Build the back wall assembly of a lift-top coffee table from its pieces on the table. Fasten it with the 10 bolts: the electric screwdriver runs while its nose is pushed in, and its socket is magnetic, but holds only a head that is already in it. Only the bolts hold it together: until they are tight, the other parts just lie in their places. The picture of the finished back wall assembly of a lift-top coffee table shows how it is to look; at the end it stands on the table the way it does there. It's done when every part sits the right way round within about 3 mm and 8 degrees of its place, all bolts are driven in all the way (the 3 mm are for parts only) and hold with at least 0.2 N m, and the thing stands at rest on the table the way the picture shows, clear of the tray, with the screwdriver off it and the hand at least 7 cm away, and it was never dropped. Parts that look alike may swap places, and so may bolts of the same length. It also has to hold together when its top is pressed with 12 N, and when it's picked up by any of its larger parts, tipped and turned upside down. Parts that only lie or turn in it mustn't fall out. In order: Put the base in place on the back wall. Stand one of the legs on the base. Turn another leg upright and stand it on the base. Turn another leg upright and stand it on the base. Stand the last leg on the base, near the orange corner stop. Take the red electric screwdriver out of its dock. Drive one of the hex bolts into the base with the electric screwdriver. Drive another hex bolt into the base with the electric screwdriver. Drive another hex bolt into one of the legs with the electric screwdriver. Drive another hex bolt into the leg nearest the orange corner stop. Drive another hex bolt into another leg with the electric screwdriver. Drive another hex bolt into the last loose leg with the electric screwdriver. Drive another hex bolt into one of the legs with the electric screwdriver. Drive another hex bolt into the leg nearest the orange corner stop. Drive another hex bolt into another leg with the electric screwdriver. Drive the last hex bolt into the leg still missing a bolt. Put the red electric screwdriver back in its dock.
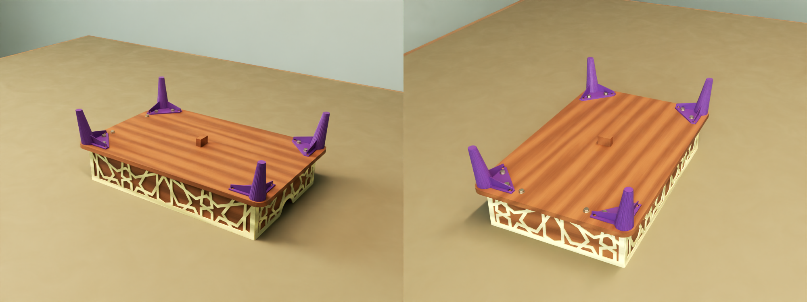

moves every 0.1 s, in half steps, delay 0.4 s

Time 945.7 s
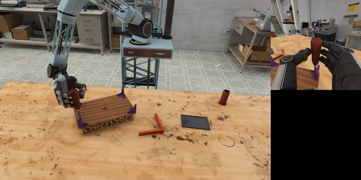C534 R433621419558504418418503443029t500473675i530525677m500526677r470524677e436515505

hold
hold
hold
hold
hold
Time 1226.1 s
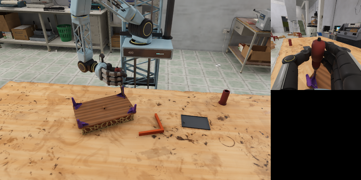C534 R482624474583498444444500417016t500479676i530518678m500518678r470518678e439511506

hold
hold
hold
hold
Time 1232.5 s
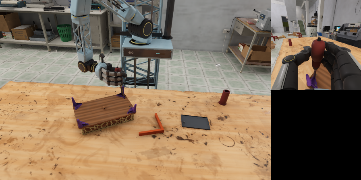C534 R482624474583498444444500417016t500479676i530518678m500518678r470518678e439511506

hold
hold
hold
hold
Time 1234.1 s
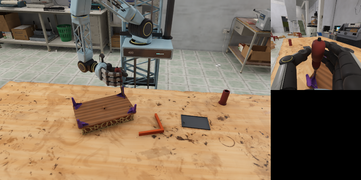C534 R482624474583498444444500417034t500471676i530528678m500528678r470528678e439511506

hold
hold
hold
hold
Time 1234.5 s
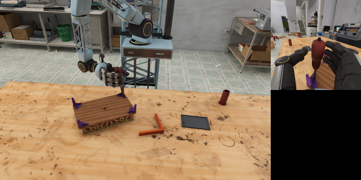C534 R482624474583498444444500417055t500460676i530538678m500538678r470538678e439511506

hold
hold
hold
hold
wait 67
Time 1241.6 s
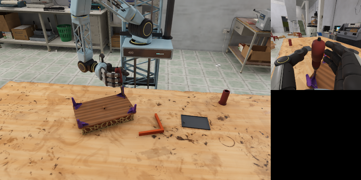C534 R482624474583498444444500417055t500460676i530538678m500538678r470538678e439511506

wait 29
R498500501499500498500
R496500502498500496500
R493502504497500495500
R489502506495500491500
R486504507495500487500e459532512
R484504508494500485500e449538522
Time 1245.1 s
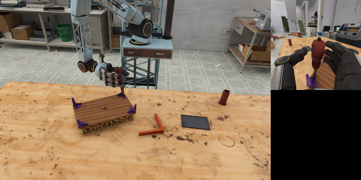C534 R482624474583498444444500417055t500460676i530538678m500538678r470538678e438511506

R484504508493500486500e448536525
R488504506494500489500e458528524
R491502505496500493500
Re482510514
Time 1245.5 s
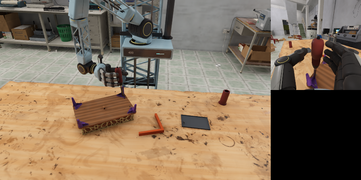C534 R480625475582492444444502417055t500460676i530538678m500538678r470538678e434515507

hold
hold
hold
hold
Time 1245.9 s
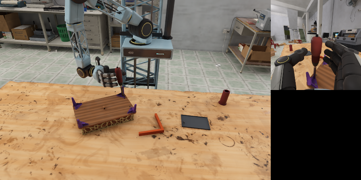C534 R477625477581483444444503417055t500460676i530538678m500538678r470538678e425521512

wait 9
Rt500502500i500498500m500498500r500498500
Rt500505500i500495500m500495500r500495500e493502508
Re488502515
Rt500505500i500495500m500495500r500495500
Rt500503500i500498500m500498500r500498500
R501500497500500500500t500509498i500495499m500495499r500495499
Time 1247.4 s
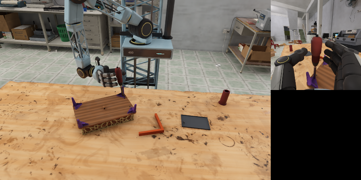C534 R477625477581483444444503417055t500460676i530538678m500538678r470538678e424521513

Rt500515496i500492498m500492498r500492498
Rt500522493i500488497m500488497r500488497
Rt500519494i500489498m500489498r500489498
Rt500517495i500488498m500489498r500491499
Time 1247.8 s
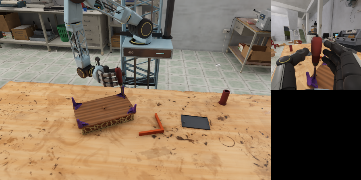C534 R477625477581483444444503417045t500465676i530533678m500533678r470533678e422521514

Rt500517494m500488497
Ri500487497m500487497r500492498
hold
hold
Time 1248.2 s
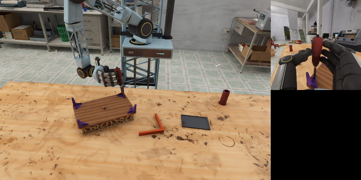C534 R477625476581482444444503417030t500475674i530528677m500528677r470525676e423522514

Rt500518494
hold
hold
hold
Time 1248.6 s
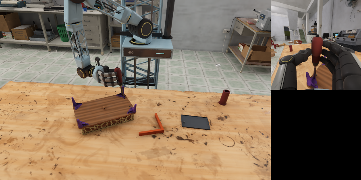C534 R477625476581482444444503417029t500475674i530528678m500527678r470524677e423522514

hold
hold
hold
hold
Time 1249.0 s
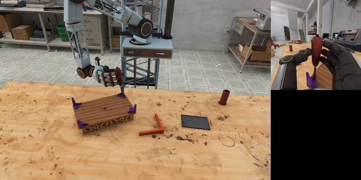C534 R477625476581482444444503417029t500474674i530527678m500527678r470524677e423521514

hold
hold
hold
R502498499501500502500
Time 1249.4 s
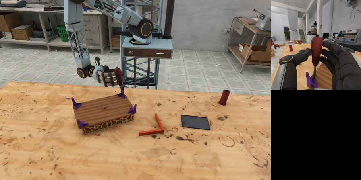C534 R477625476581482444444503417029t500474674i530527678m500527678r470524677e423521514

R506498499500500504500
R510496497502500508500
R513496495504500512500
R515496494505500513500
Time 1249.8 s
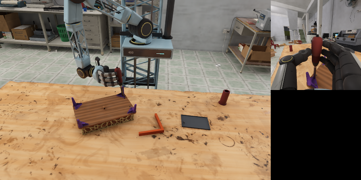C534 R477625476581482444444503417029t500474674i530527678m500527678r470524677e423521514

R515496494505500513500
R513496495504500512500
R512496496504500512500
R510498497502500508500
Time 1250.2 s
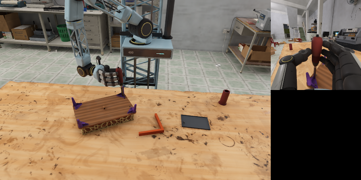C534 R479625476582488444444502417029t500474675i530527678m500527678r470524677e425518514

R505498497500500504500t500518494
hold
hold
hold
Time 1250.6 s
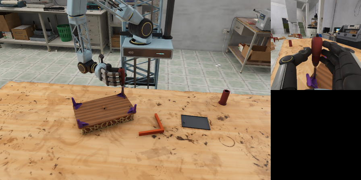C534 R482624475583496444444500417029t500474675i530527678m500527678r470524677e431511514

hold
hold
hold
hold
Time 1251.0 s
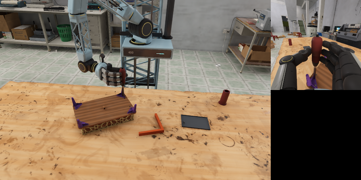C534 R482624474583498444444499417029t500474675i530527678m500527678r470524677e432510514

hold
hold
hold
hold
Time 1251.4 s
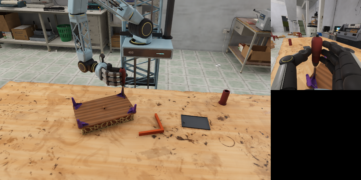C534 R482624474583498444444499417029t500474675i530527678m500527678r470524677e432510514

hold
hold
hold
hold
